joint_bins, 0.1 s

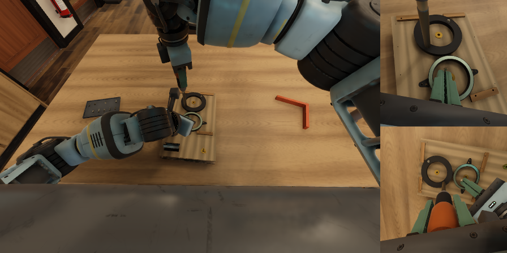R joints 128 2 -86 74 -91 99 145, 544 31 191, 9 -7 -99, -96 -29 -7, 37. L joints 78 26 -67 124 25 -83 -130, 484 16 49, 58 -33 -75, -50 -87 0, 2. Torso joints 346. Base. Camera 200 0 471, 51 1 -86, 1 -100 0

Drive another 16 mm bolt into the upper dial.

127 132 129 133 127 125 112 1 128 128 128 128 128 128 128 0 128 128 128 128
